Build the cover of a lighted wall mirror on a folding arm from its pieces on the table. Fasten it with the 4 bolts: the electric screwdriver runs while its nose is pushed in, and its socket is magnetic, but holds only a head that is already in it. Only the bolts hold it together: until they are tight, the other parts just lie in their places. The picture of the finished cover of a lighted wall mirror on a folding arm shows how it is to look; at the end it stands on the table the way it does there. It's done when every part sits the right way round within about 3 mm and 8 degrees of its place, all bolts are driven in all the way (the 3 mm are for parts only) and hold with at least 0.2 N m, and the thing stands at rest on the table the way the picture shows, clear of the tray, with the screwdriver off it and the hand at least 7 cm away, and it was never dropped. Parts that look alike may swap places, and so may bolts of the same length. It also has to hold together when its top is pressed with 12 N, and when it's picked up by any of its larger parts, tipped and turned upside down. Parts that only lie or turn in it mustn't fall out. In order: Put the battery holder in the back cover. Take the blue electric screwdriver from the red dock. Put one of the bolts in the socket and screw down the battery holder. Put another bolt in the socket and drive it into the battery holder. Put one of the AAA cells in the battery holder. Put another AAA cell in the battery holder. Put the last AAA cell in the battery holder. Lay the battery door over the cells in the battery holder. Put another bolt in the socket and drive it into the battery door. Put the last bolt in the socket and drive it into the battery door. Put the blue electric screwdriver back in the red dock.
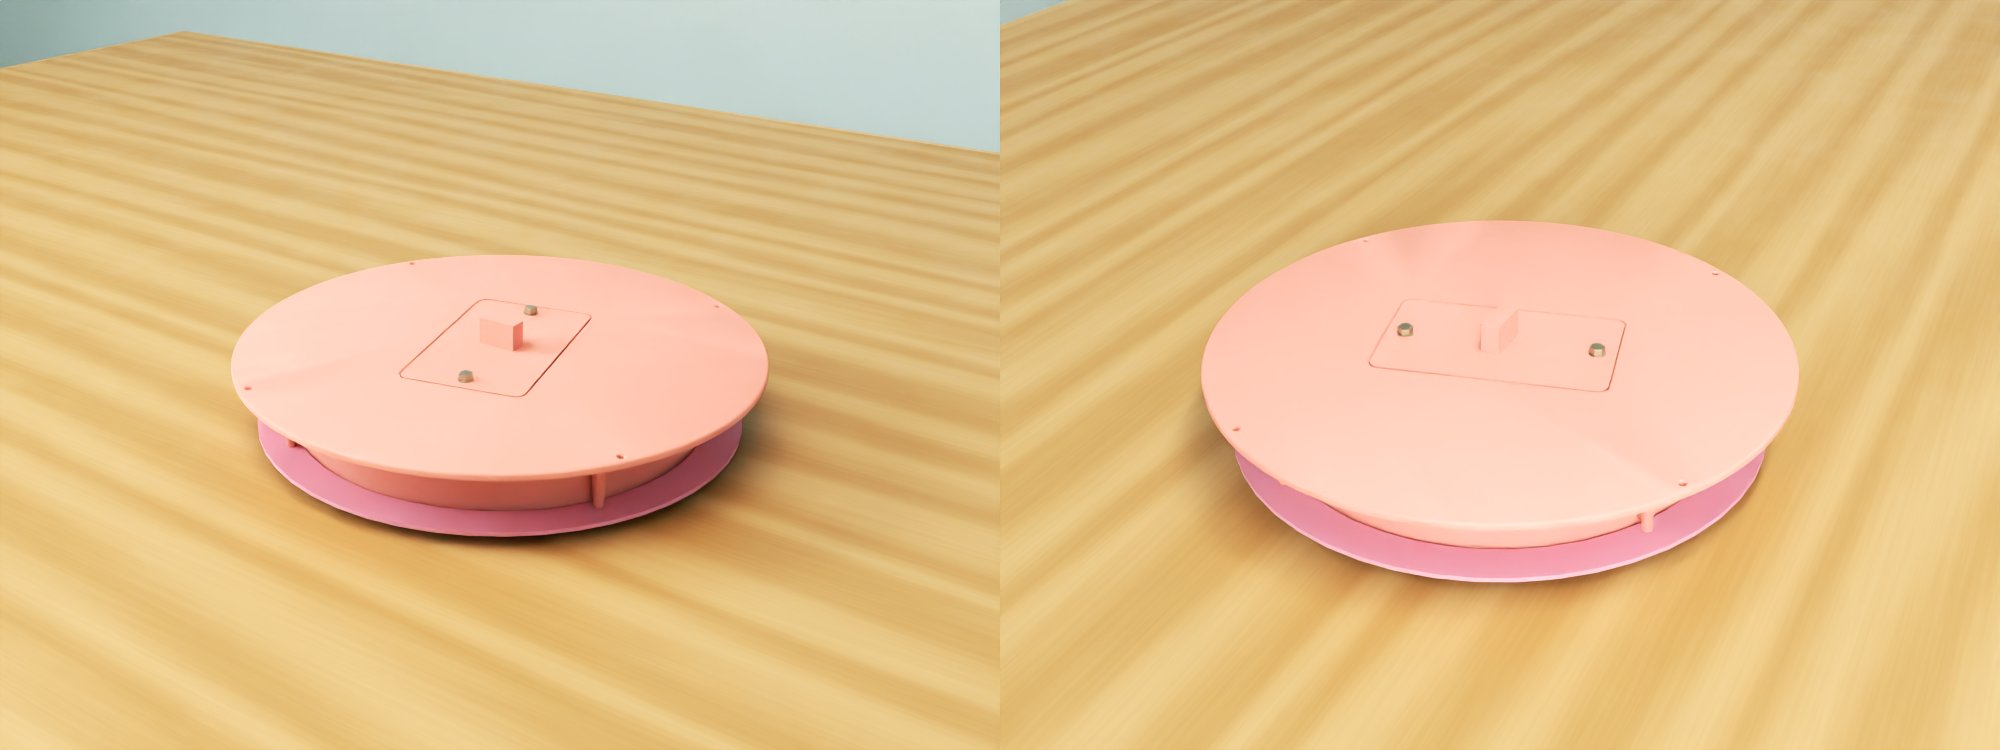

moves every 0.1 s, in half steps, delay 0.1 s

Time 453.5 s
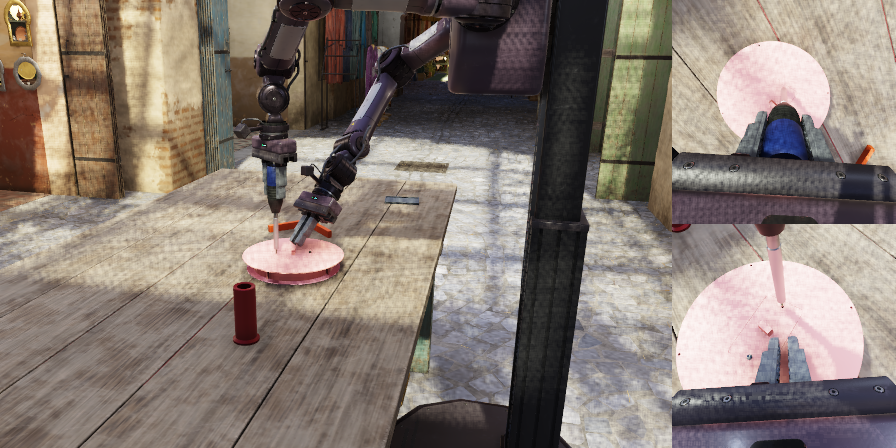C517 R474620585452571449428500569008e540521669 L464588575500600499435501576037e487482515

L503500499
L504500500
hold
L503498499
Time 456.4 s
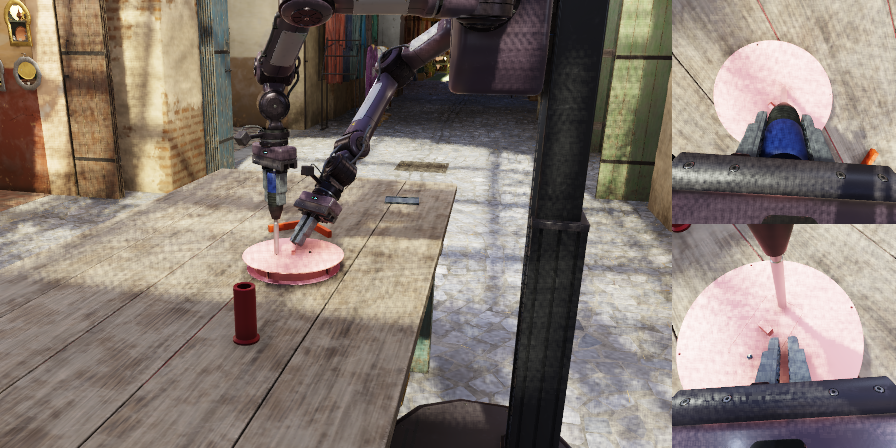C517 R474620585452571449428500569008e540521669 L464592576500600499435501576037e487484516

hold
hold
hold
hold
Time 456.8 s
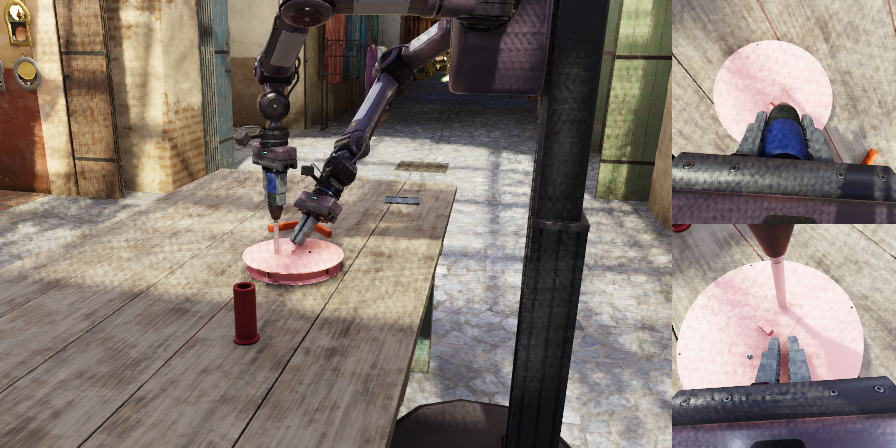C517 R474620585452571449428500569008e540521669 L464592576500600499435501576037e487485516

L503508499
hold
hold
hold
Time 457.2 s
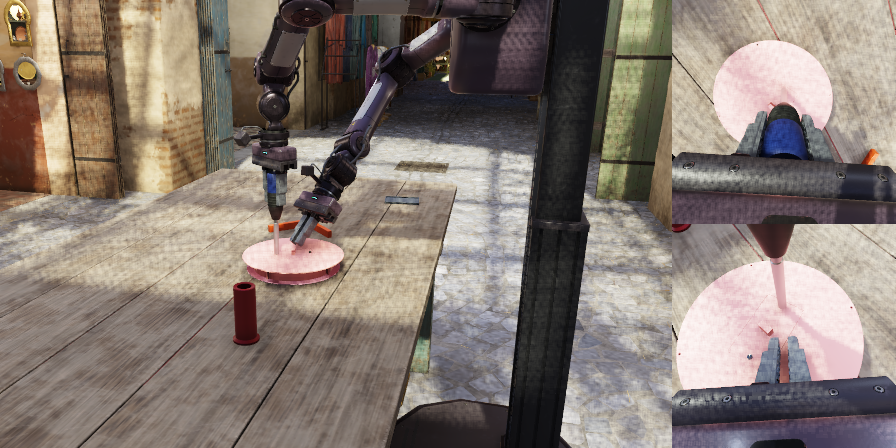C517 R474620585452571449428500569008e540521669 L464592576500600499435501576037e487485516

hold
L504508497
hold
hold
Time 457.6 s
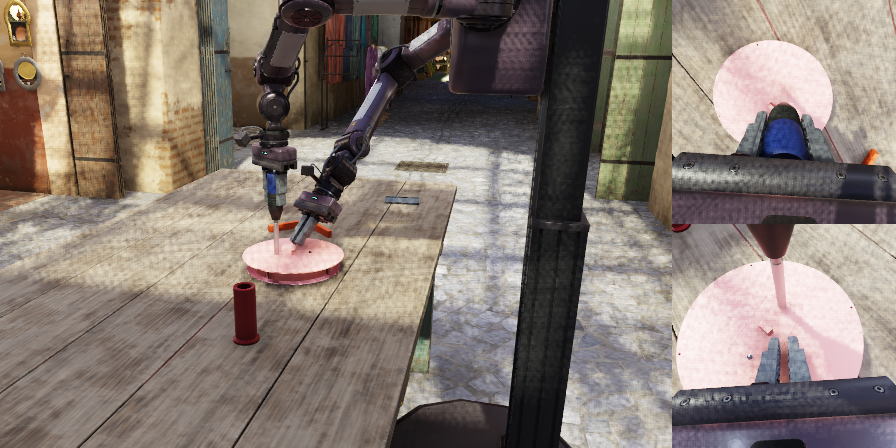C517 R474620585452571449428500569008e540521669 L465592576500600499435501576037e487485516

L503508499
hold
hold
hold
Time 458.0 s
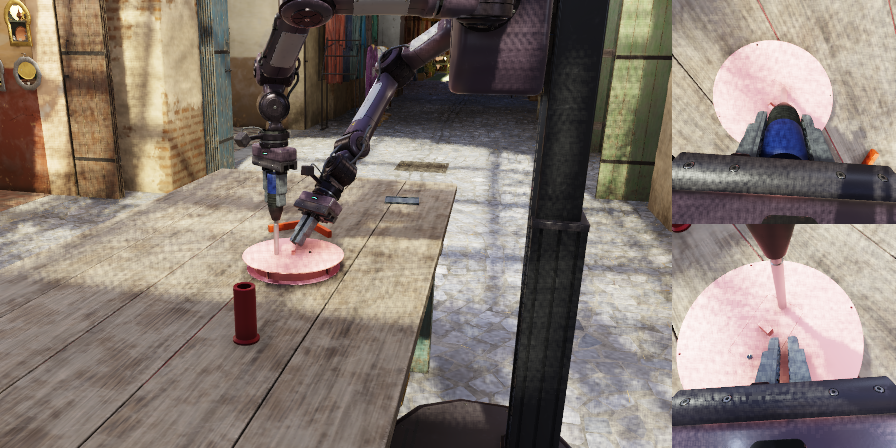C517 R474620585452571449428500569008e540521669 L464592576500600499435501576037e487485516

L503508499
hold
hold
hold
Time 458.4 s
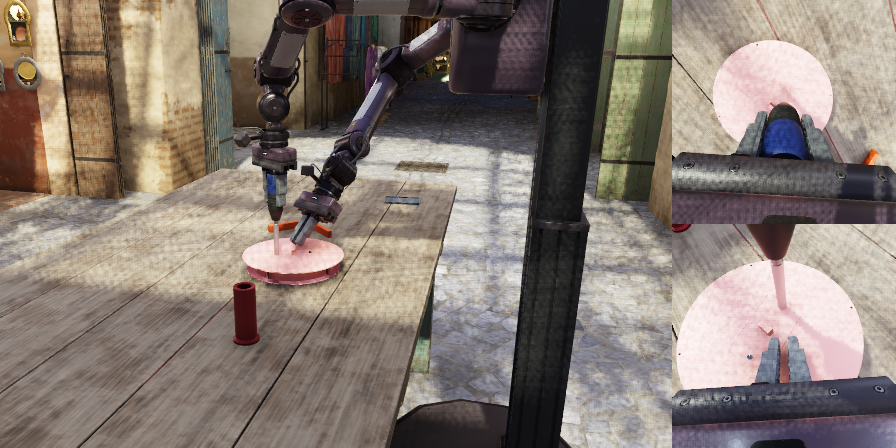C517 R474620585452571449428500569008e540521669 L464593576500600499435501576037e487485516

hold
hold
hold
Le523632458
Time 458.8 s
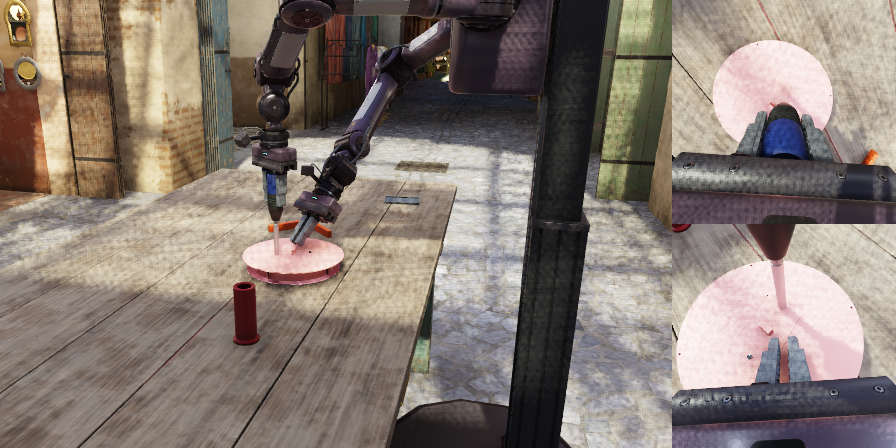C517 R474620585452571449428500569008e540521669 L464593575500600499435501576037e487485516

hold
R501504498
R500508500
R501508498
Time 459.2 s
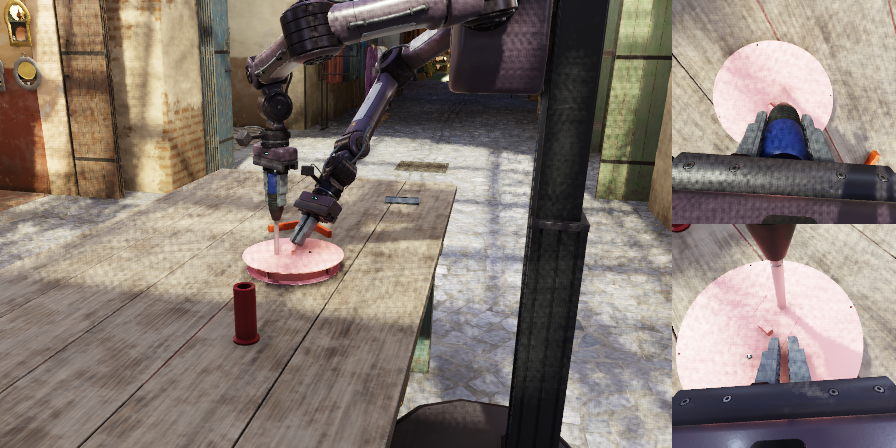C517 R474621585452571449428500569008e540521669 L464593576500600499435501576037e490501511

R502508501 L503504499502500501500
R502506501 L503500499
L503496499e496490503
L503492499
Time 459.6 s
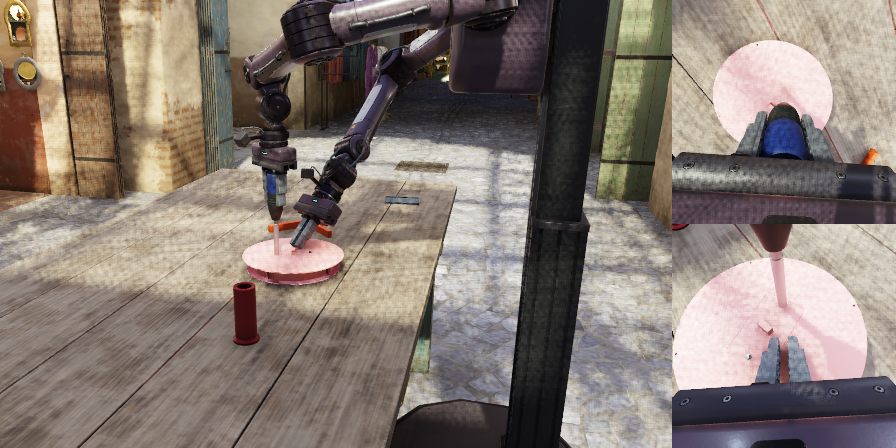C517 R474622585451571449428500569008e540522668 L464592575500600499435500576037e489500510

L503488499e495482504
L503480499
L504472502e494476506
L503472499
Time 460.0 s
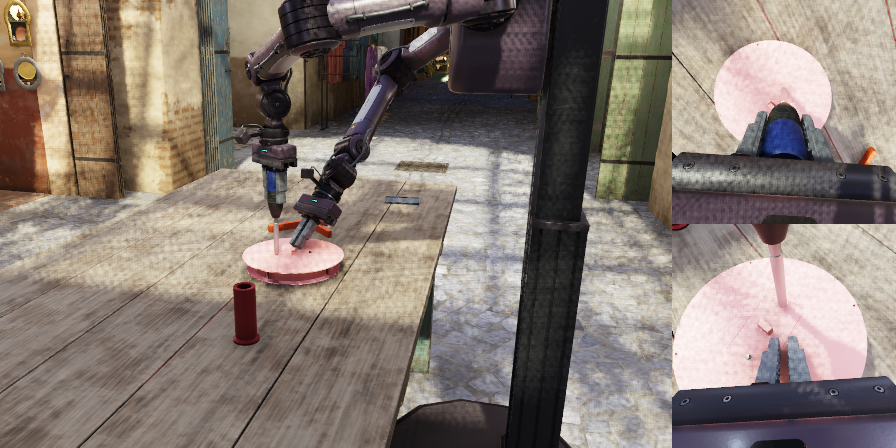C517 R474622585452571449428501569008e540522668 L465589575500600500435500576037e489496510

R502502501 L503472499e495476504
R502494501 L505474496
R503484504503500499540 L511474492e497474496
R510466510506500497540 L530474478e501464480
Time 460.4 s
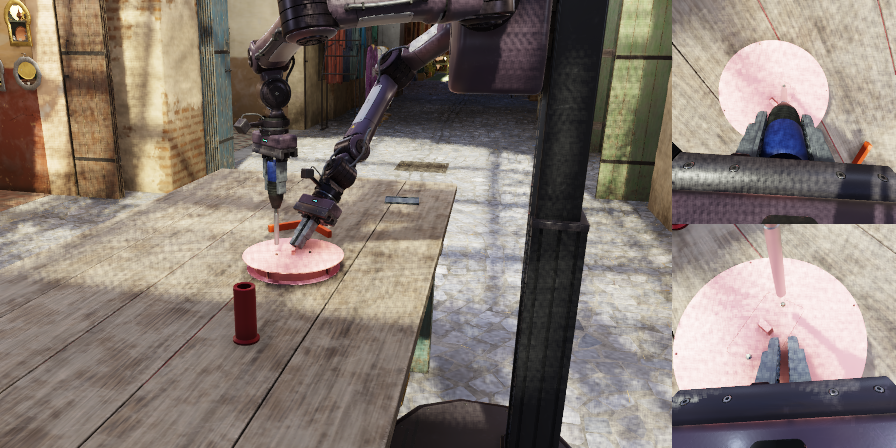C517 R474621585452571449428500569008e540521669 L465584575500600500435500576037e488491509

R523454521510500490540e496460529 L549472463e505462462
R535446532517500484538 L563472454e509462453
R547444543523500478500e495444536 L567474454e513470455
R544440549524500476500 L553476465
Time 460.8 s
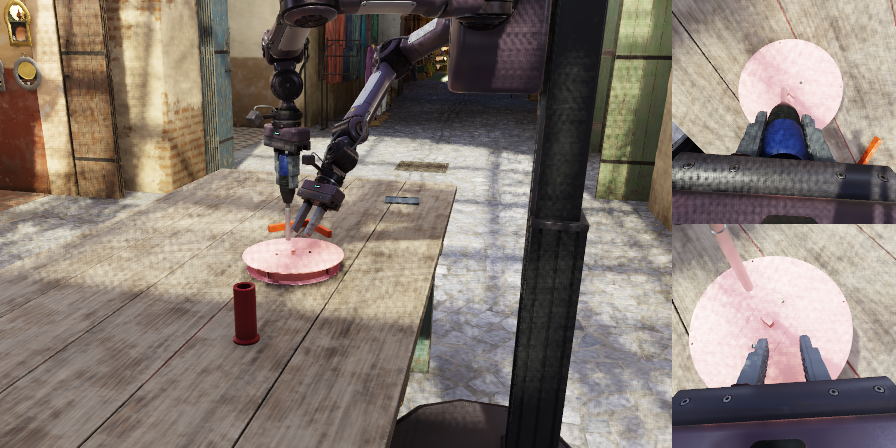C517 R480611590459580456428500569048e540509676 L476578567500600500435500576037e490482498

R550448551527500476500 L540488472
R545442551527500476500 L518488487
R546446550525500475500
R538454543520500479500
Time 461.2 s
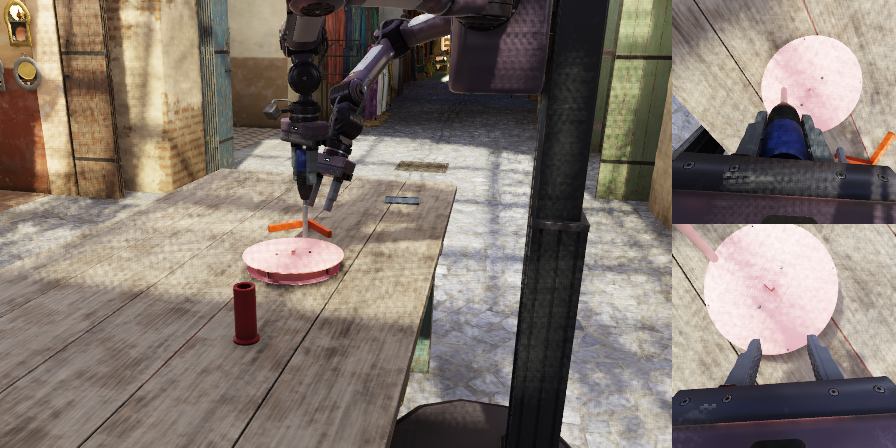C517 R490599601474593473428500569050e539498681 L482576562500600500435500576037e492481494

R527466530516500486500
R517482516
R509494505504500497500
hold
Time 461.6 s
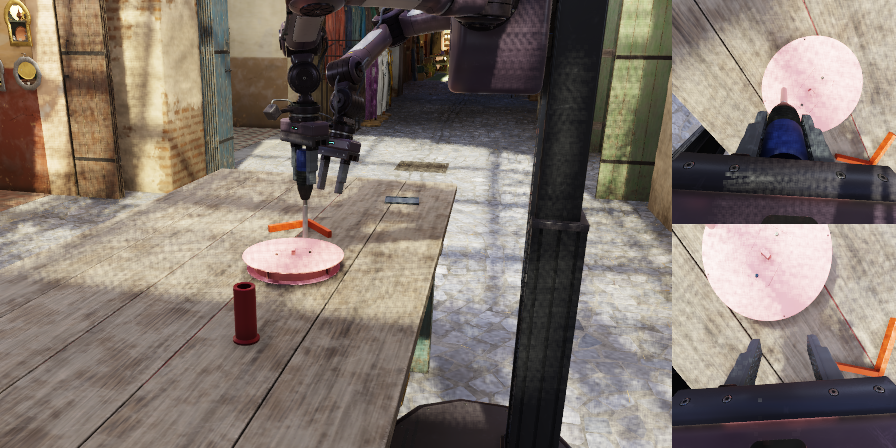C517 R495593607482597481428500569050e538494681 L482576562500600500435500576037e492481494

hold
hold
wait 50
L503496499
L501490494500502500500
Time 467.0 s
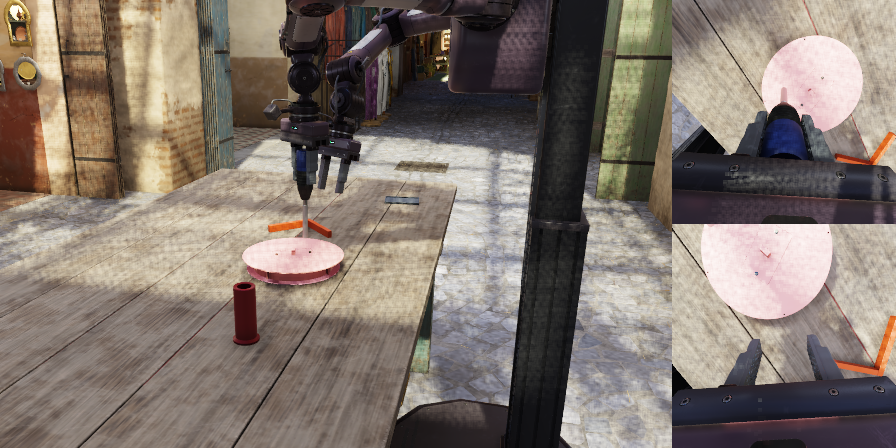C517 R495593607482597482428500569050e538494681 L482576562500600500435500576037e492481494

L499480486500506500500e503478495
L495472470500514500500e509462482
L491468454500522500500
L486472433500532500500
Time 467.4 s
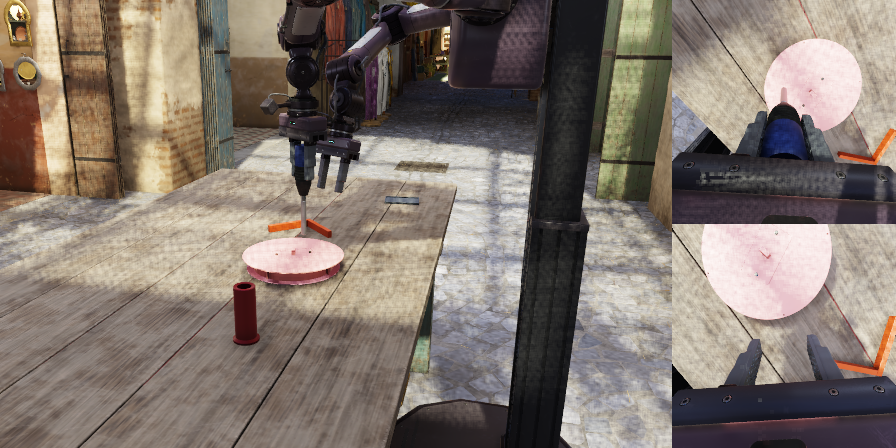C517 R495593607483597482428500569050e538494680 L481573557500600500441500581037e494476488

L479476416500540500500
L477488404500546500500
L476496401500548500500
L479498400500548500500e547498446
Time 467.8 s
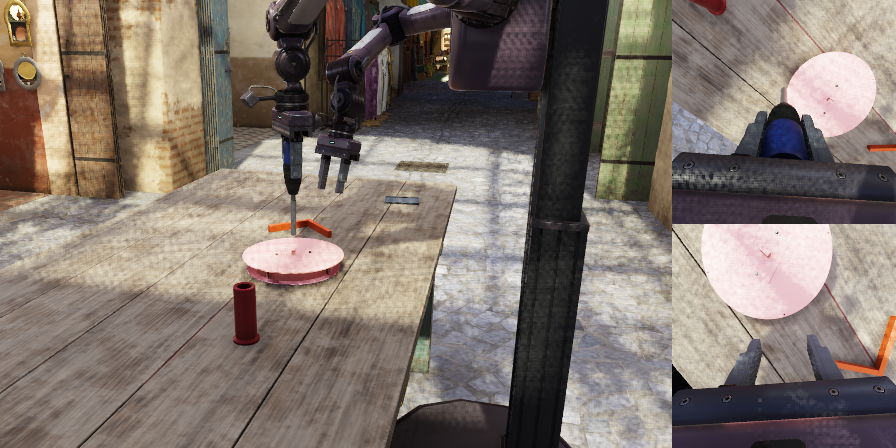C517 R495593607482597482428500569050e538493680 L475569538500600500469500595037e504475473

L479496400499550502500
L477494399499550502500
L479496400498548499500
L478496402498548499500
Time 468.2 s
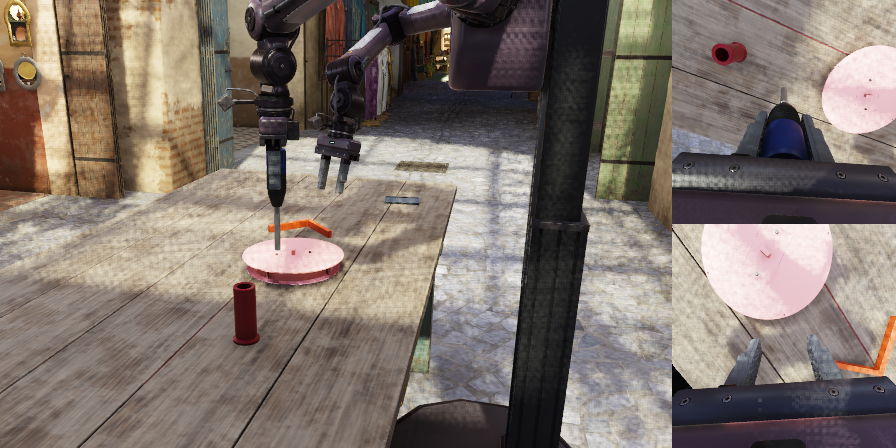C517 R495593607482597482428500569050e538493680 L469569516500600500506500600037e516476461

L477498404499548502500
L478500414499544502500
L482500427499538502500
L487502448500528500500
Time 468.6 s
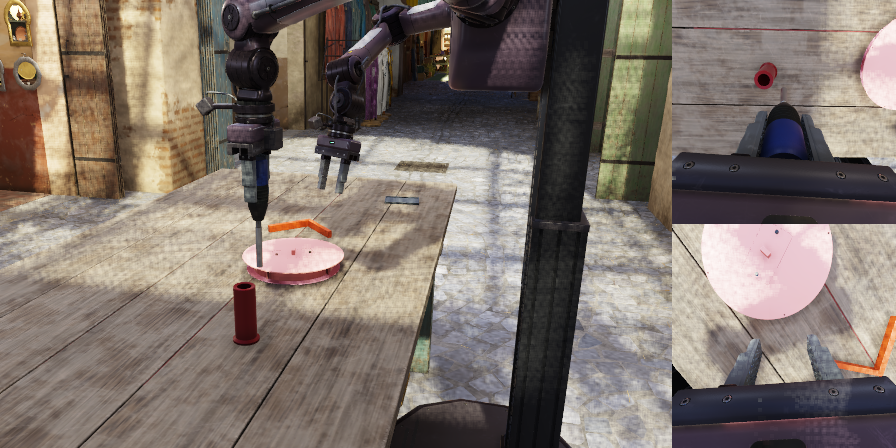C517 R495593606482597482428500569050e538493680 L464570495500600500539500592037e523478456

L495504468500516500500
L500502487497508501500
L502498496
hold
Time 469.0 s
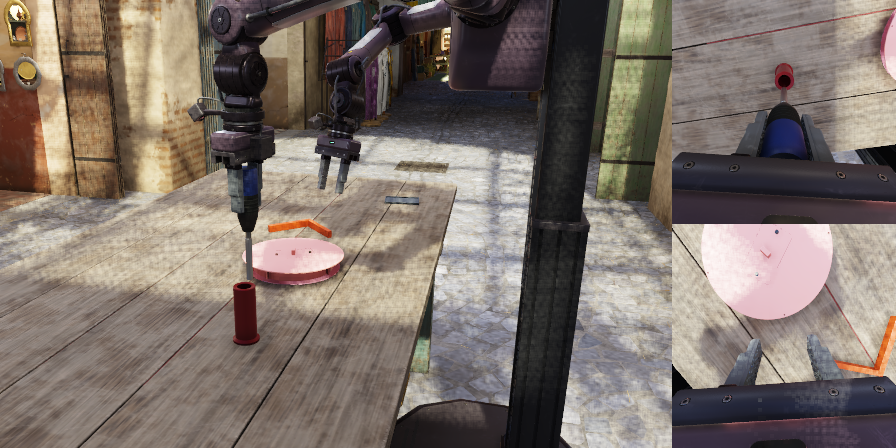C517 R494593607483597482428500569050e538493680 L462571489500600500549501587037e524478456

hold
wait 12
L503496504
L500500504
L496506507
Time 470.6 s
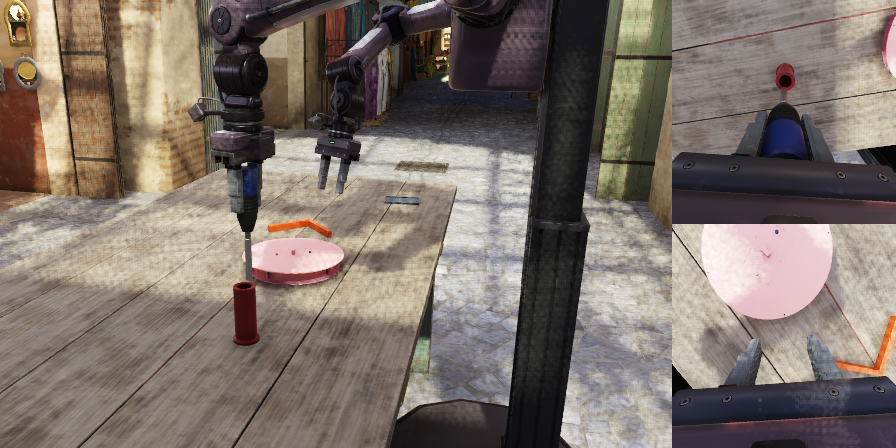C517 R495593607482597482428500569050e538493680 L462571489500600499549501587037e523478456

L494512508
L492518507502500501500
L494522506
L498528504500500500500
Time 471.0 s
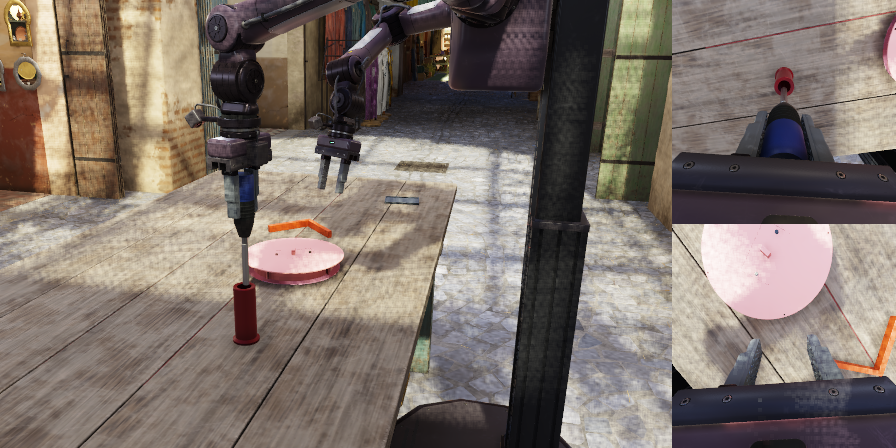C517 R494593607482597482428500569050e538493680 L459575490499600500549500587037e520479458

L501536503
L504546502
L504552500
L504550500
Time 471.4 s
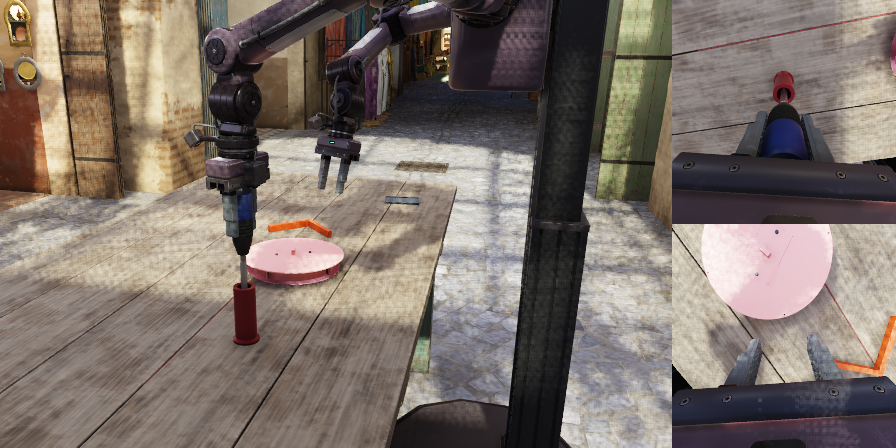C517 R495593607482597482428500569050e538493680 L459585490500600500549500587037e517481460

L504546500
L504538500
L504530502
L504520502
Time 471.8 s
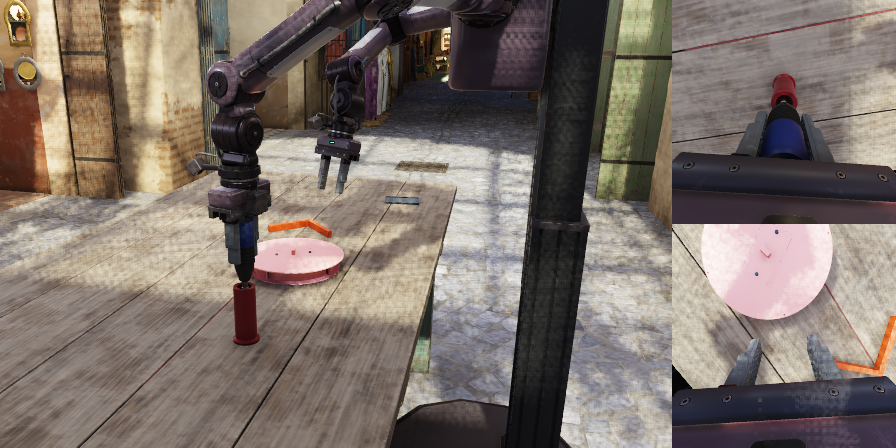C517 R494593607482597482428500569050e538493680 L459596490500600500549500587037e514484463

L504514502
L504508502
L504506500
L504502500
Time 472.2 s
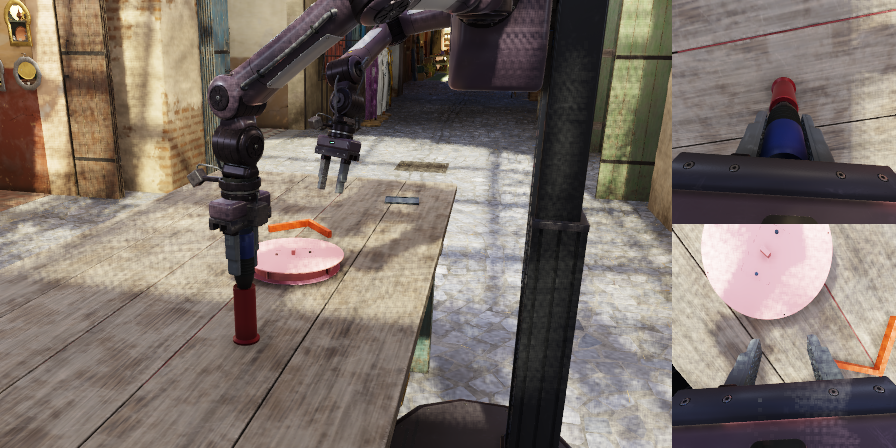C517 R494593607482597482428500569050e538493680 L459600491499600500549500587037e513485463

hold
hold
hold
hold
L504502500501500498525
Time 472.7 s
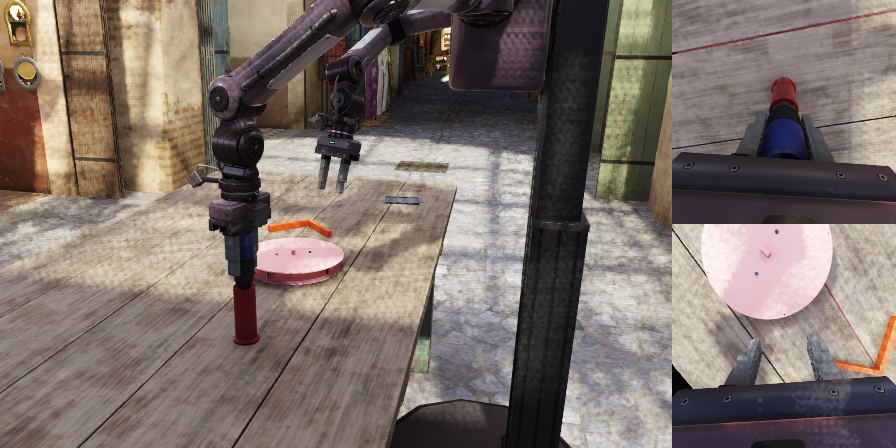C517 R495593607482597482428500569050e538493680 L459600491499600500549500587037e513485463

hold
hold
hold
hold
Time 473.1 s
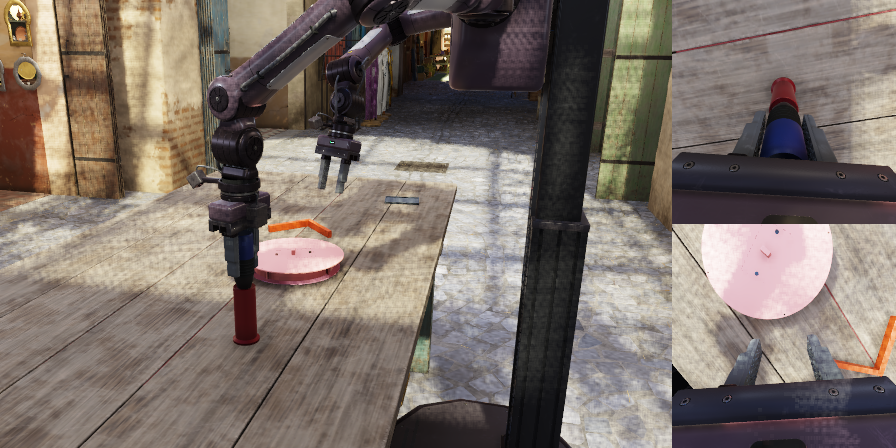C517 R495593607482597482428500569050e538493680 L459600490500600501549499587055e513485464

R502498501
L504494502
L504482502
L502466501
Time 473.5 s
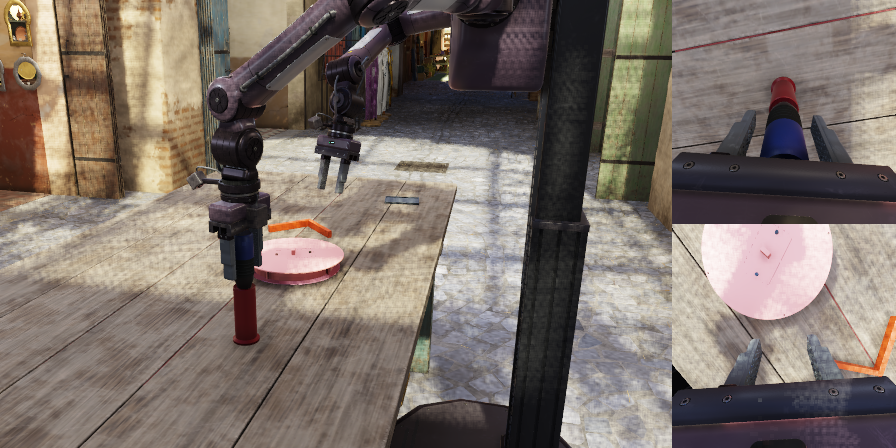C517 R494593606483597482428500569050e538493680 L459599491500600501549499587062e513485463

L502444501
L503428499
L502420501
L504424502
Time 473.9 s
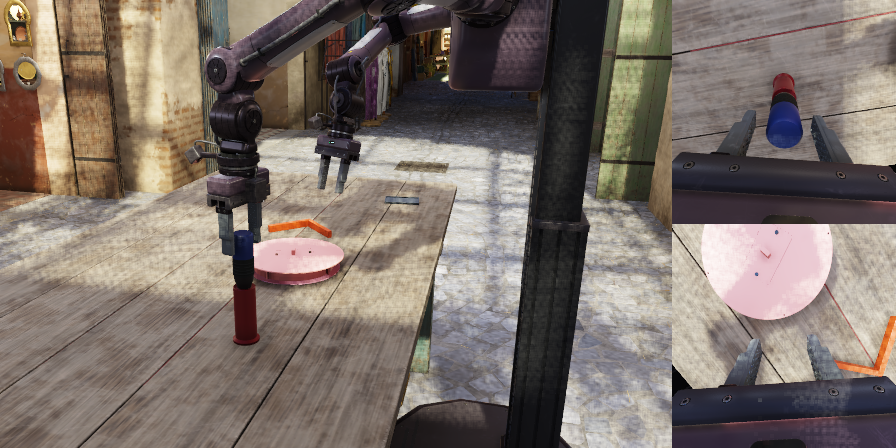C517 R494593606482597482428500569050e538493680 L459585490500600501549500587062e518481459

L501442503
L502464501498500499500
L502482501
hold
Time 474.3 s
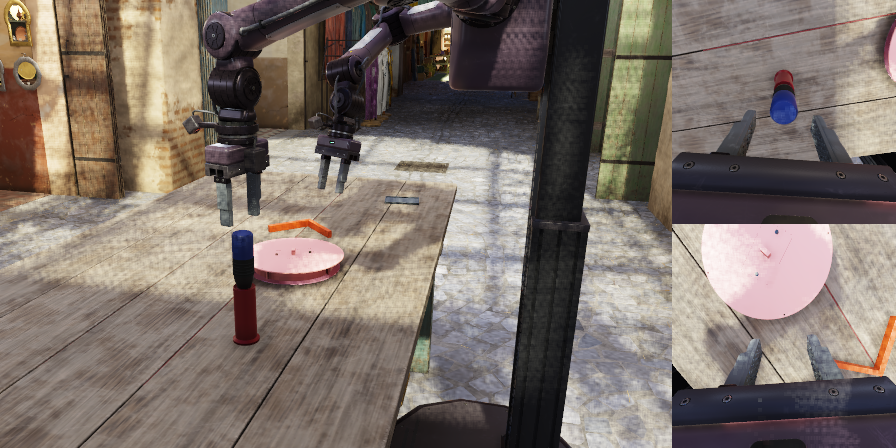C517 R494593607482597482428500569050e538493680 L459576490500600500549500587062e520480458

hold
hold
hold
hold
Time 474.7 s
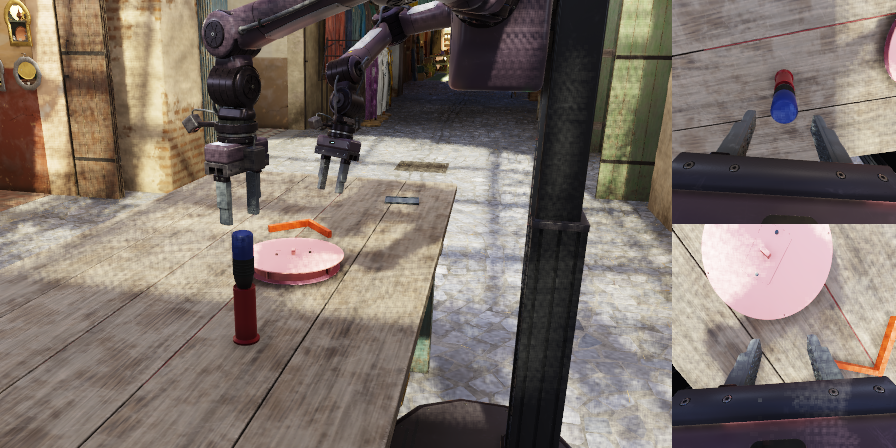C517 R494593606482597482428500569050e538493680 L459576490500600500549500587062e520480458

hold
hold
L504498502
hold
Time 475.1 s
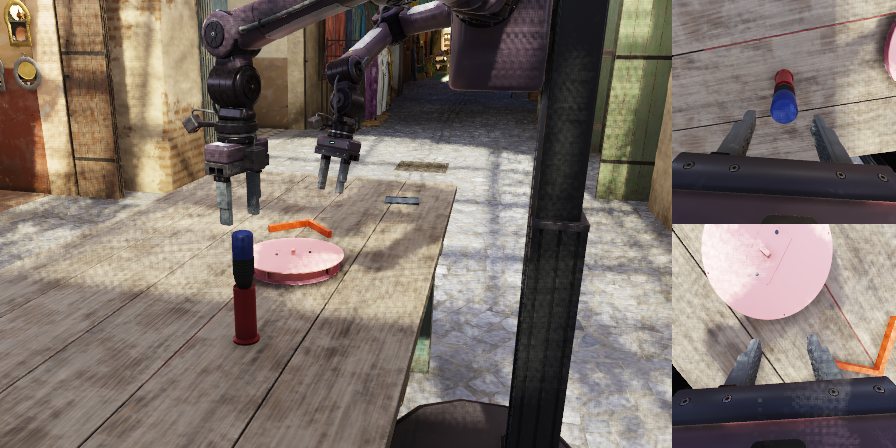C517 R494593607482597482428500569050e538493680 L459576490500600500549500587062e520480458

done
